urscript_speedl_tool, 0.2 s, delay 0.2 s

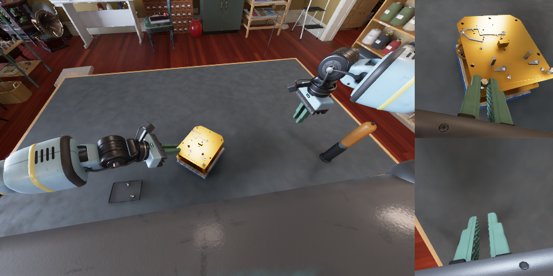R 349 419 390, 0 100 0, -12 0 99, 14. L -120 485 291, 66 62 42, 54 0 -84, 11. Camera 593, 0 82 57, 100 0 0

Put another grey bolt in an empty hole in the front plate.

speedl(in_tool([0.000, 0.000, 0.000, 0.00, 0.00, 0.00]), a=5) # right
rq_move(223) # right
speedl(in_tool([0.001, 0.001, 0.001, 0.00, 0.00, 0.00]), a=5) # left
rq_move(255) # left
